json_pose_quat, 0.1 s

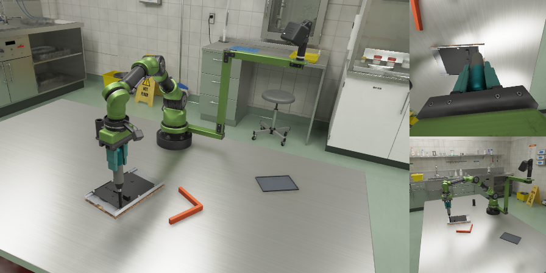R 537 80 193, -1 -5 -100, 100 -8 -1, 31. Camera 1200 601 703, -84 -31 -44, -38 92 7
{"arm": {"position": [0.537, 0.080, 0.193], "rotation": [0.015, 0.733, 0.679, -0.021], "gripper": 0.031}}

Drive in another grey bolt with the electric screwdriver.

{"arm": {"position": [0.537, 0.080, 0.194], "rotation": [0.016, 0.733, 0.679, -0.021], "gripper": 0.000}}
